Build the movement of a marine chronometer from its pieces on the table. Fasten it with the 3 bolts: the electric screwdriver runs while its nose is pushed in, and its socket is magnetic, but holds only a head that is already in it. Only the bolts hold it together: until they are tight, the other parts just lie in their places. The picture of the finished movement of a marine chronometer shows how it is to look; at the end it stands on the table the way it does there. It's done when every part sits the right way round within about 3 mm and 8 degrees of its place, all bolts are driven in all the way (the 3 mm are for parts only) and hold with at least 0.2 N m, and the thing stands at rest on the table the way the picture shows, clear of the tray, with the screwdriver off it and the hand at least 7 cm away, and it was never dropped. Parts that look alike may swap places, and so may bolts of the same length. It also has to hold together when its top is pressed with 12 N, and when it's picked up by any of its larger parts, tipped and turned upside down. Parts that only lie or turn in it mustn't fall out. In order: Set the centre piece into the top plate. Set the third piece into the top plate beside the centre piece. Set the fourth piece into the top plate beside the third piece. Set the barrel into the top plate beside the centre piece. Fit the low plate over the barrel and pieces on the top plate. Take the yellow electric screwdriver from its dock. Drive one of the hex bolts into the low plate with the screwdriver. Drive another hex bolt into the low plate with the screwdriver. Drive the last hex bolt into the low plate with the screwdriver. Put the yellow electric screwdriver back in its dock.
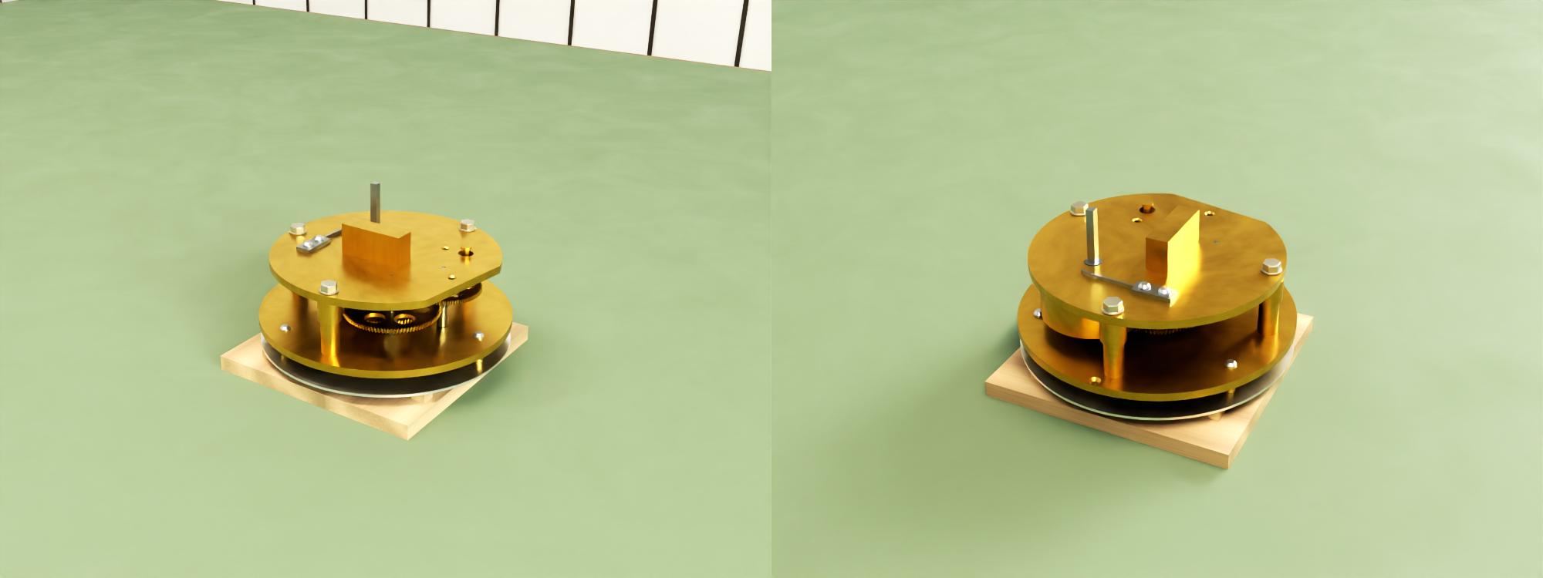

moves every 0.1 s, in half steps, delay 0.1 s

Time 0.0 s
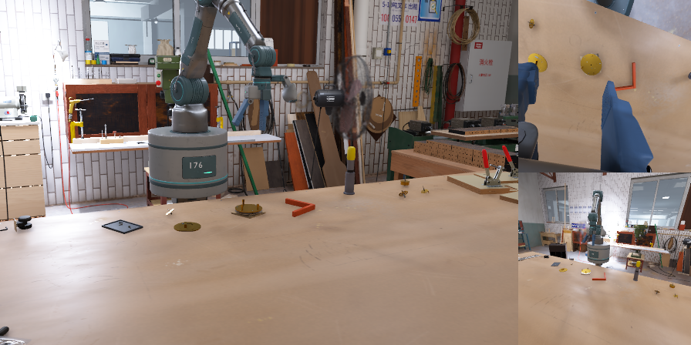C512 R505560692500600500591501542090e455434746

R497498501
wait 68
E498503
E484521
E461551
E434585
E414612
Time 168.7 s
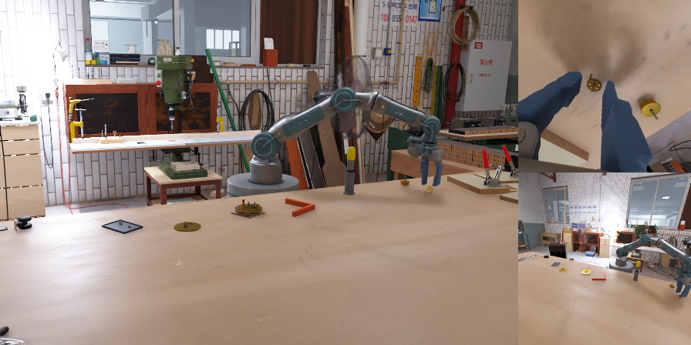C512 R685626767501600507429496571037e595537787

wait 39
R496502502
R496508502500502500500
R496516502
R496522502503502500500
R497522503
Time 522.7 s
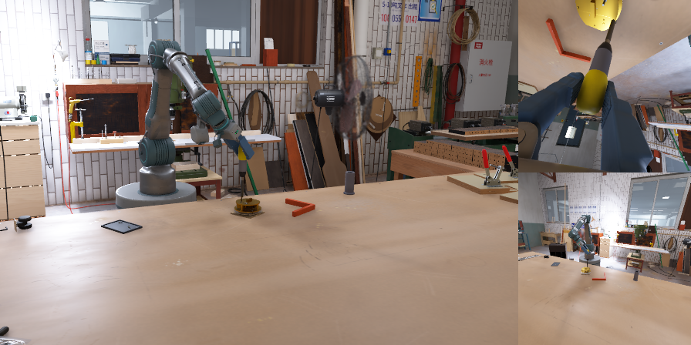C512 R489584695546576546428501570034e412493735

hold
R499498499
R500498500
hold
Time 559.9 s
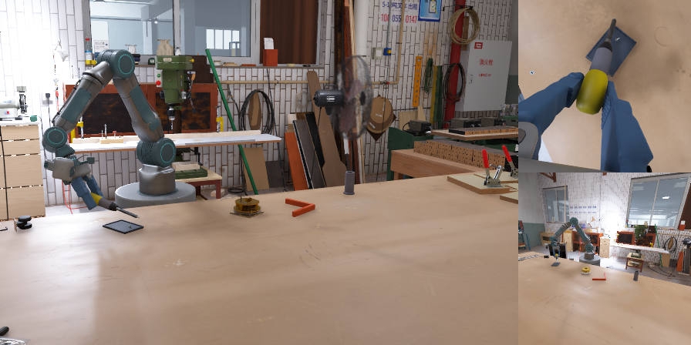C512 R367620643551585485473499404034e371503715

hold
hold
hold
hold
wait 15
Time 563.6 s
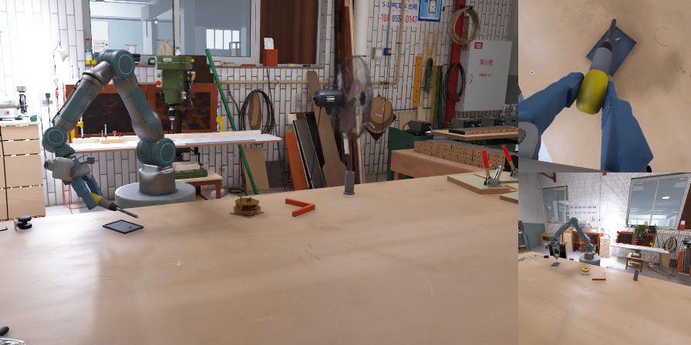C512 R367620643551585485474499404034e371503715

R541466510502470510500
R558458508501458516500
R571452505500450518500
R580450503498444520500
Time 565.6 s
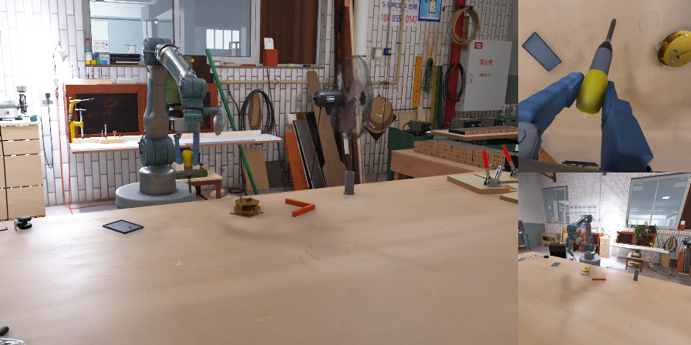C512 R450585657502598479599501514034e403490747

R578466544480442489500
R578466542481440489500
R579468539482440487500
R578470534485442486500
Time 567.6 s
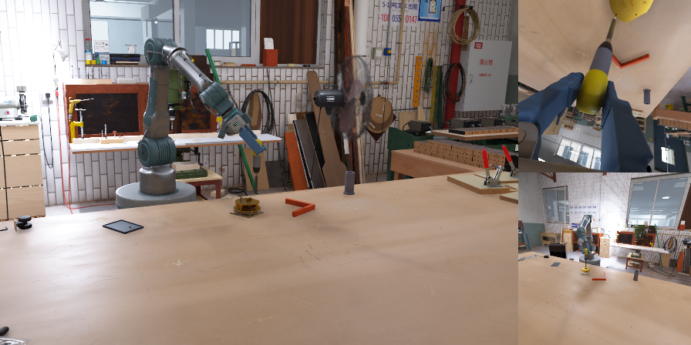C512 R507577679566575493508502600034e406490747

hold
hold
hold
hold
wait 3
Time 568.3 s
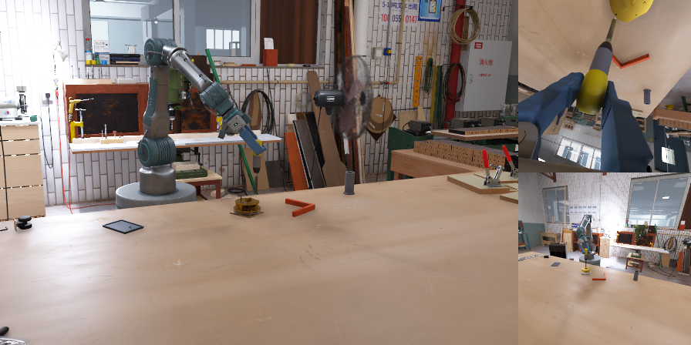C512 R507577679566575493508502600034e406491747

hold
hold
hold
hold
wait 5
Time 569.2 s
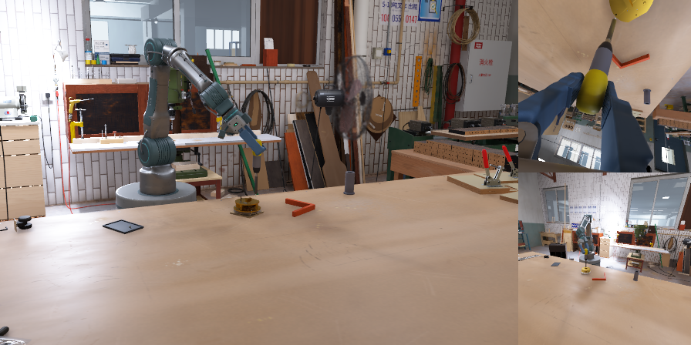C512 R507577679566575493508502600034e406491747

hold
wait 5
R498498502
R500500502
R502504502
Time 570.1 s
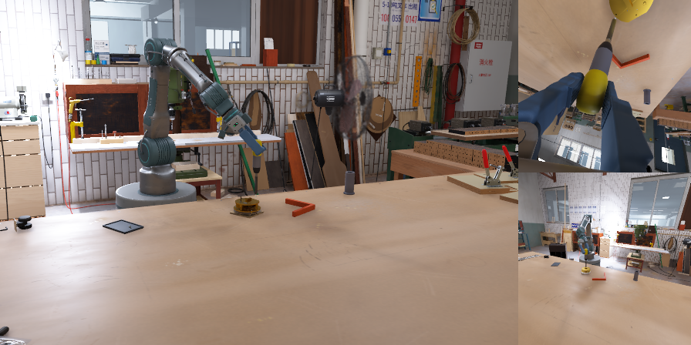C512 R507578679566575493508502600034e406491747

R502510502
R500516502
R498516500
R498512500
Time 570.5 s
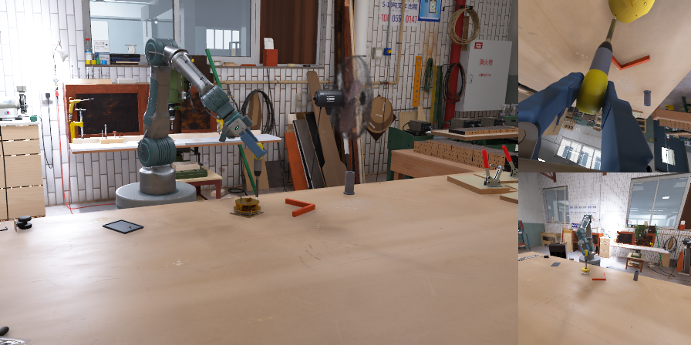C512 R508581679566575493508502600034e407491746

R498506502
R498502502
hold
hold
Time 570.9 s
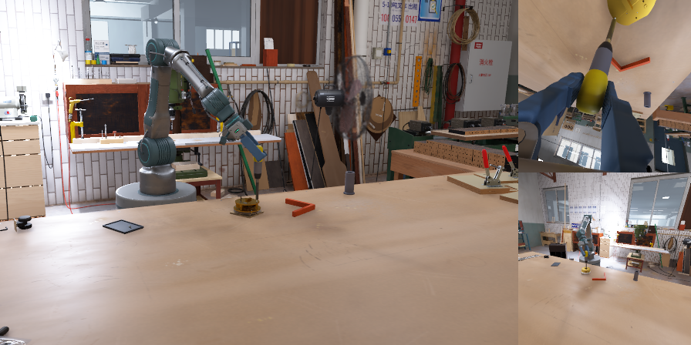C512 R508583679566575493508502600034e408491745

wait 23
R496498500
R496500500
hold
R498498502
hold
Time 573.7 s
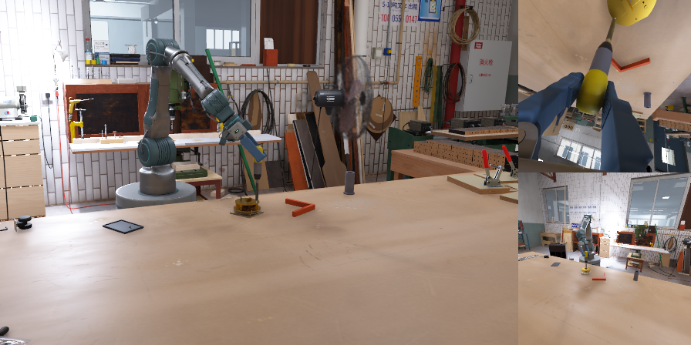C512 R508583679566575493508502600034e408491745

R498498502
R496498502
R496498500
hold
R500498500
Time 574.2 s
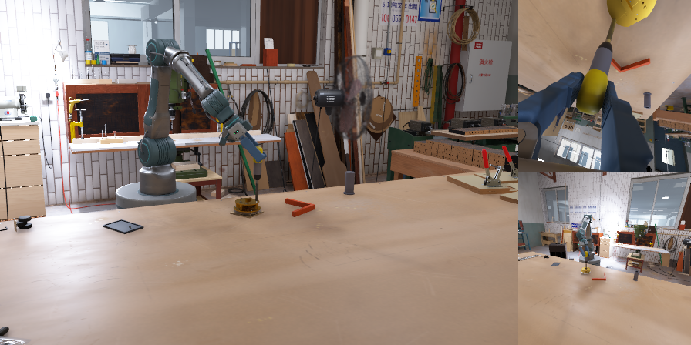C512 R508584679566575493508502600034e408491745

R500500500
R500500502
hold
R496498504
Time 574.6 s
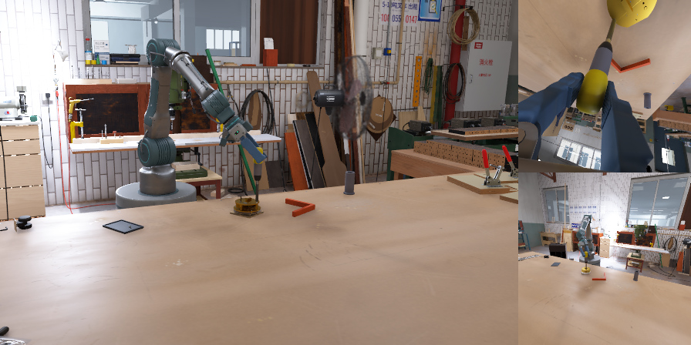C512 R508584679566575494508502600034e409491744

hold
R496498500
hold
R496498498
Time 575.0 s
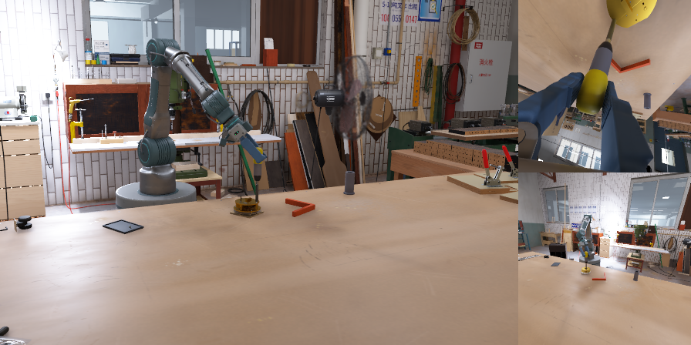C512 R508585679566575493508502600034e409491745

hold
R498498500
R500500502
R500498502
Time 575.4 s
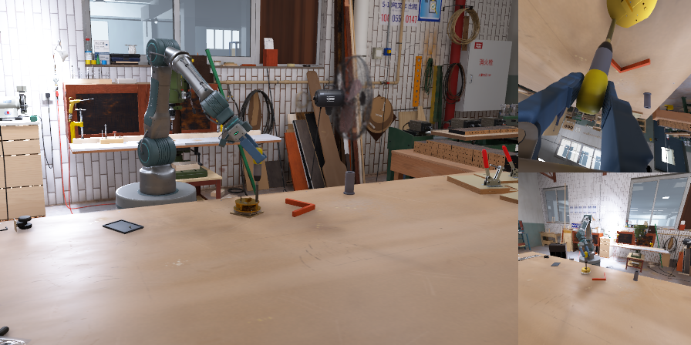C512 R508585679566574494508502600034e409491744

hold
hold
R496496502
hold
hold
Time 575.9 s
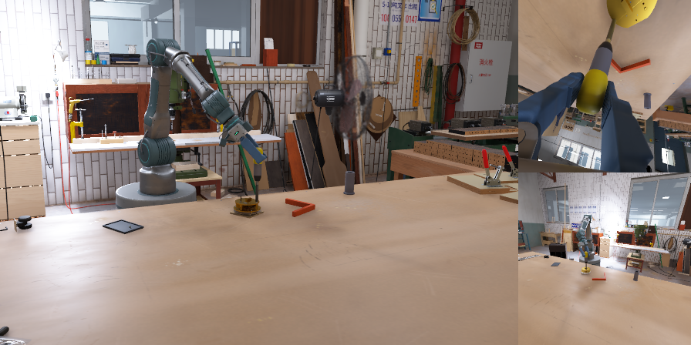C512 R508585679566575493508502600034e409491744

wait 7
R498498500
hold
hold
hold
hold
hold
hold
R498502502
R498504502
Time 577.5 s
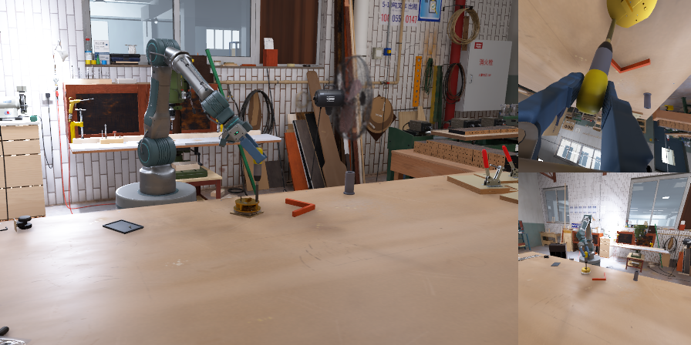C512 R508585679566575493508502600034e409491744

hold
R498504500
R498506500
hold
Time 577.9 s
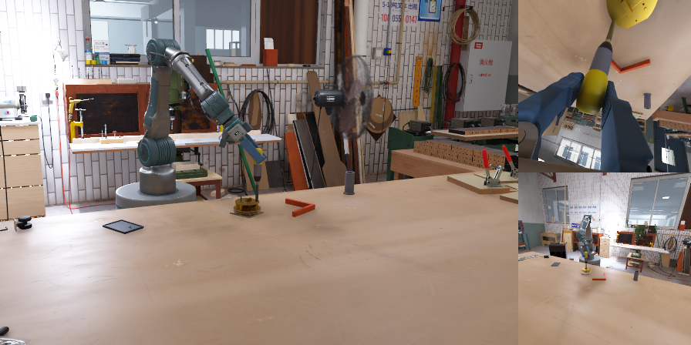C512 R508585679566574493508502600034e409491744

hold
R498504502
hold
R498506502
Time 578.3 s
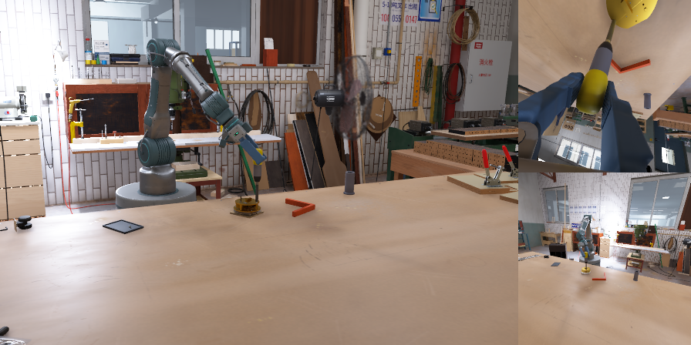C512 R508585679567574493508502600034e409491744

hold
hold
hold
hold
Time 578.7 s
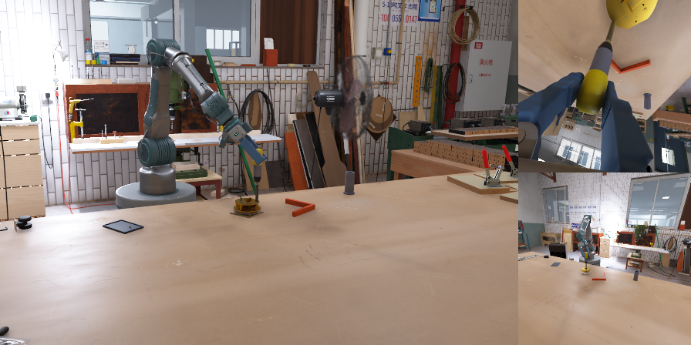C512 R508586679566574493508502600034e409491744

R498506502
hold
hold
R498506500
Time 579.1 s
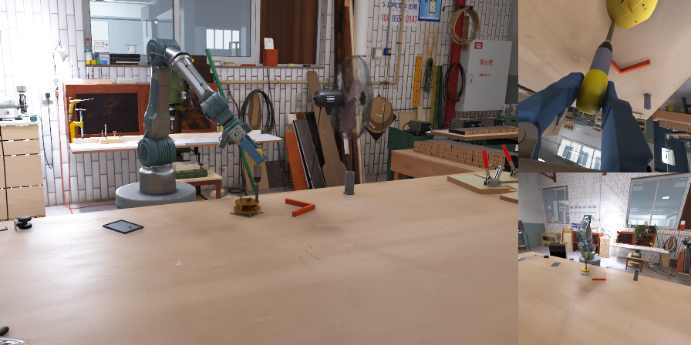C512 R508586679566574493508502600034e409491744

hold
hold
hold
R500506502
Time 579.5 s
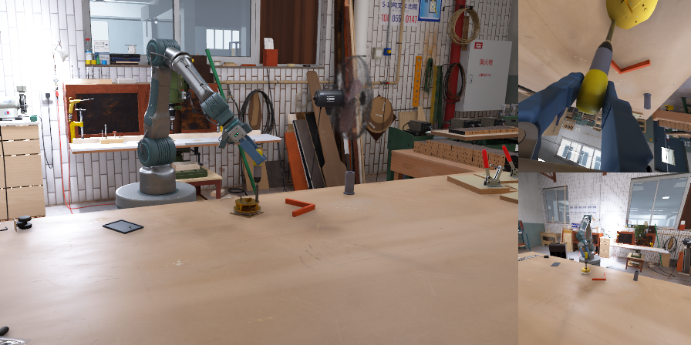C512 R508586679567574494508502600034e409491744

hold
hold
hold
hold
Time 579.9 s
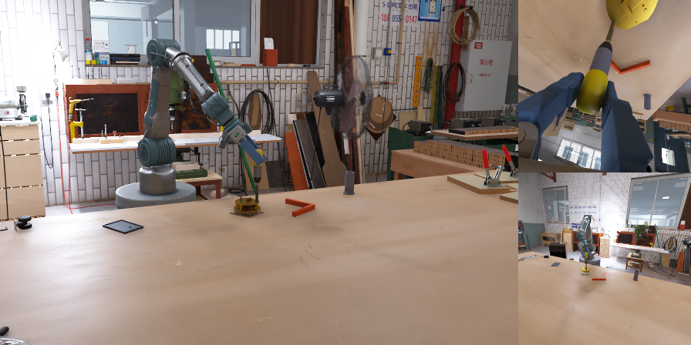C512 R508586679566575493508502600034e409491744

R498506502
hold
hold
hold
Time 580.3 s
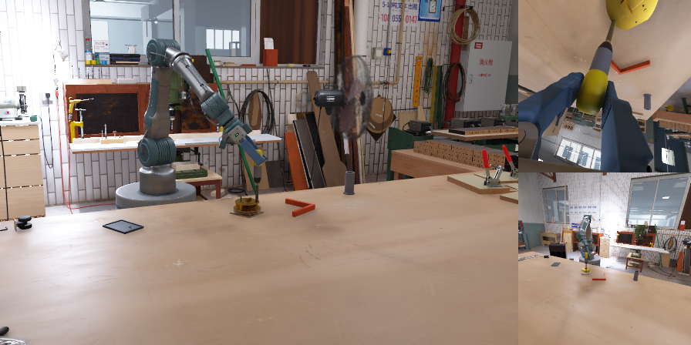C512 R508586679566575493508502600034e409491744

hold
hold
R498506500
hold
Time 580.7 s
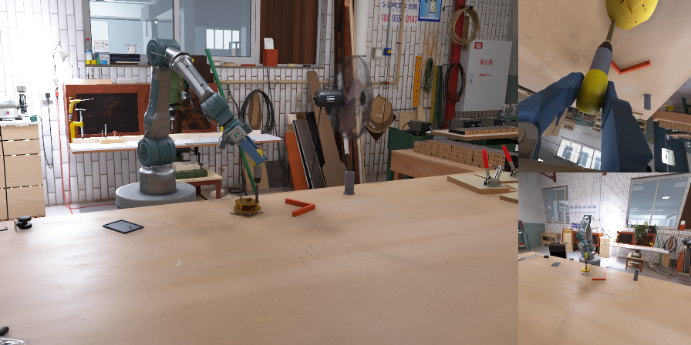C512 R508586679566575493508502600034e409491744

hold
hold
R498506502
hold
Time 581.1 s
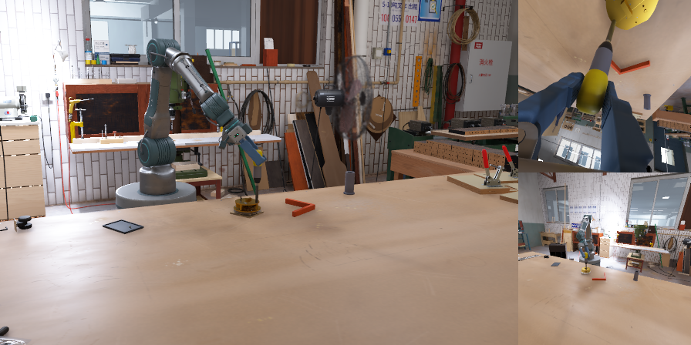C512 R508586679566574494507502600034e410491743

hold
hold
hold
hold
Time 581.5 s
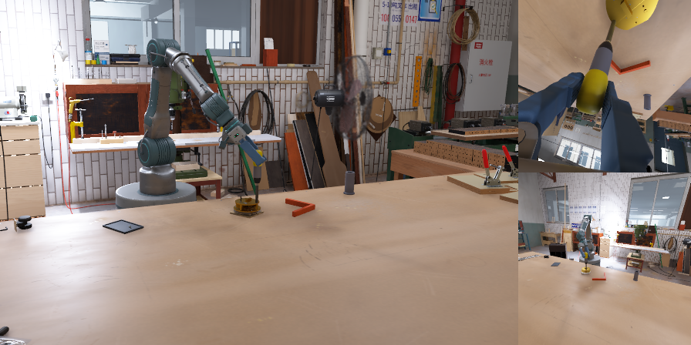C512 R508587679566574493508502600034e409491743

hold
hold
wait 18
R498502502
R498496502
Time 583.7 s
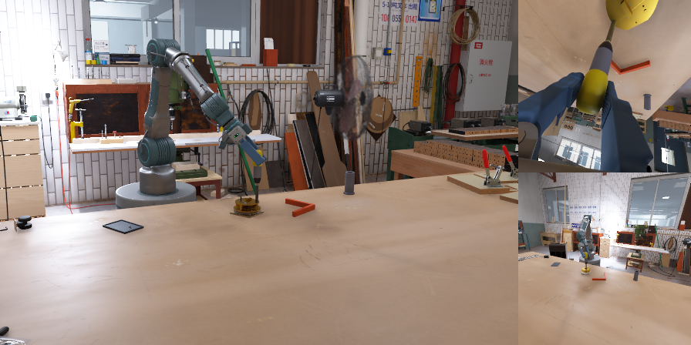C512 R508587679566574493508502600034e409491743

R500494502
R502496502
R504496500
R504496500
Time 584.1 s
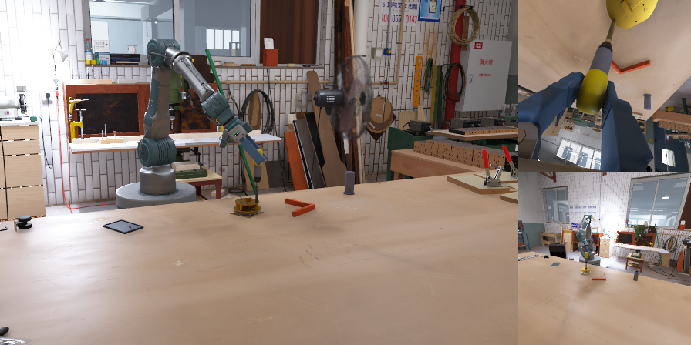C512 R508586679566575493508502600034e409491744

R504494500
R504492500
R504492498
R504490498
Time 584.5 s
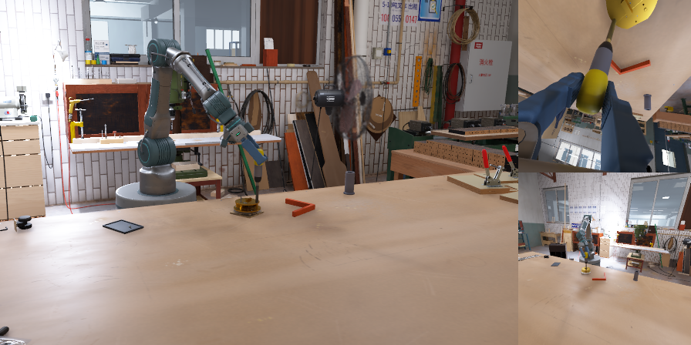C512 R509586679565576494508502600034e410491743

R500490498
R502490500
R502492500
R500494500
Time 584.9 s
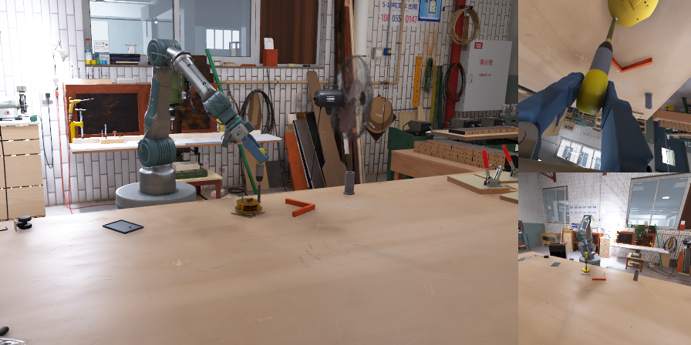C512 R510585678566575493508502600034e410491743

R500494498
R500494498
R500492500
R500492500
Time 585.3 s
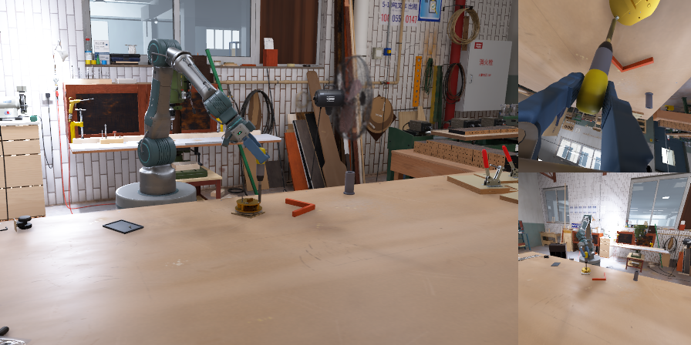C512 R511584677566575493508502600034e410492743

hold
hold
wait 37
R498494502
R496492502
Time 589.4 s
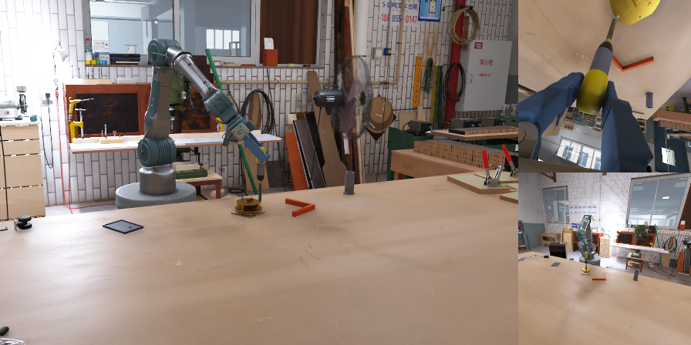C512 R511584677566575493508502600034e410492743

R496486500
R494480500500502500500
R490474499500506502500
R480472498500514504500
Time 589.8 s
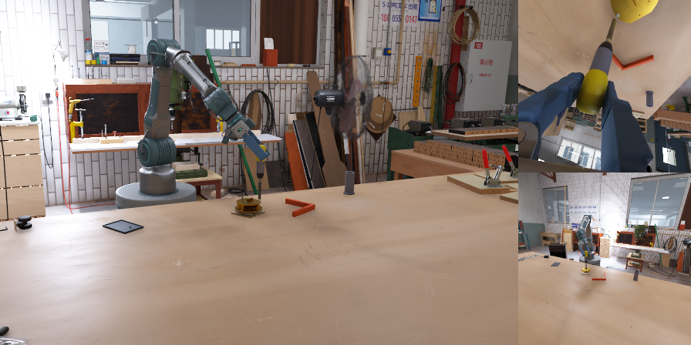C512 R510581677566575493509502600034e410491744

R467474493501520508500
R455482492501528510500
R445492489502536512500
R440500489503540514500
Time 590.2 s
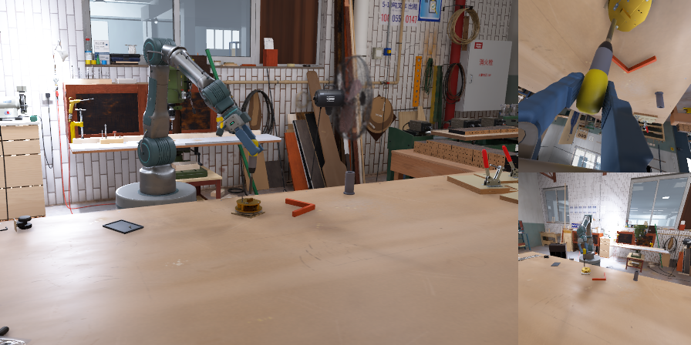C512 R503577676559579483526501597034e405490749

R436504489507542515500
R431506489508544514500
R428508488507546514500
R426510488508548514500
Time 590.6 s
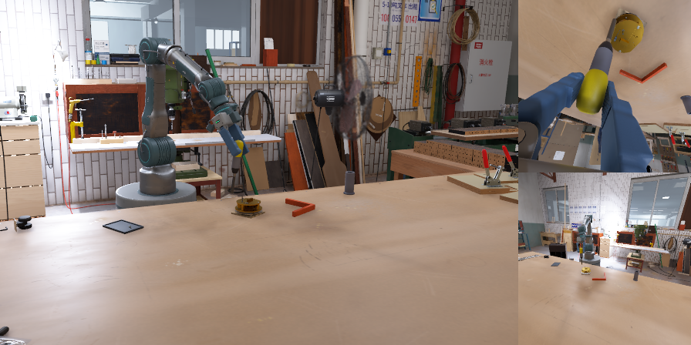C512 R490579673544585470554501584034e400490754

R424514486512552513500
R423516481515554514500
R425518475517558514500
R425520469519560512500
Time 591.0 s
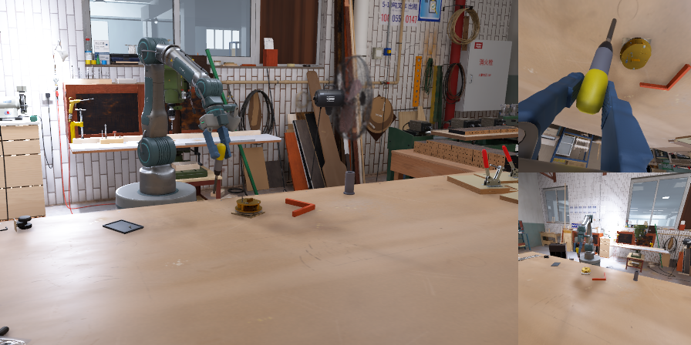C512 R474582669524591466582500558034e398490756

R426522468520560510500
R424522464519560507500
R424522463520560505500
R424522464520560503500
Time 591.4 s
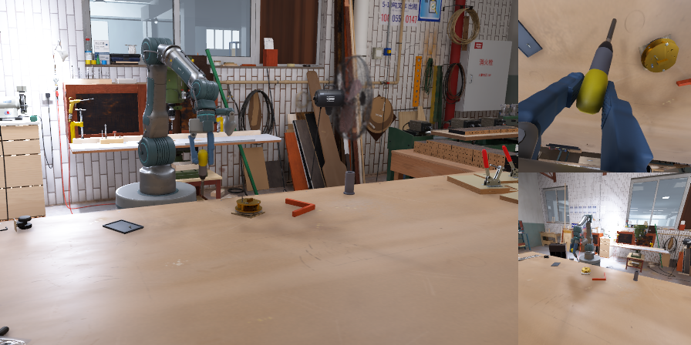C512 R459587662505596473599499517034e402490751

R422522466522560501500
R416520467520560498500
R412520467520560496500
R414520469519560494500
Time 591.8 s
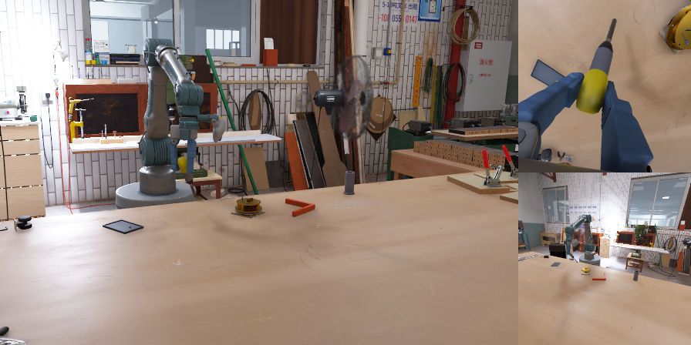C512 R442592654498599488596498472034e405491741

R415522472518560492500
R412520477517558490500
R409520481516558488500
R408520482513558487500
